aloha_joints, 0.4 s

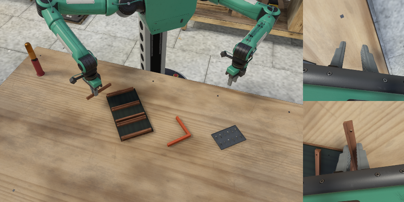R joints 39 104 -59 120 -90 69 89, 363 -550 92, 0 0 -100, -94 -35 0, 13. L joints 82 35 -85 97 84 -91 76, 604 149 122, 0 1 -100, -26 97 1, 31. Torso joints 570. Base. Camera 1315 -635 1122, -58 25 -77, 39 92 0
[1.436, 0.612, -1.486, 1.686, 1.459, -1.593, 1.332, 0.28, 0.678, 1.811, -1.022, 2.089, -1.570, 1.197, 1.550, 0.12, 0.570, 0.000, 0.000, 0.000]

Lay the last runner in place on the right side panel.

[1.436, 0.613, -1.486, 1.687, 1.460, -1.594, 1.333, 0.28, 0.691, 1.546, -0.901, 2.115, -1.700, 1.404, 2.094, 0.00, 0.570, 0.000, 0.000, 0.000]
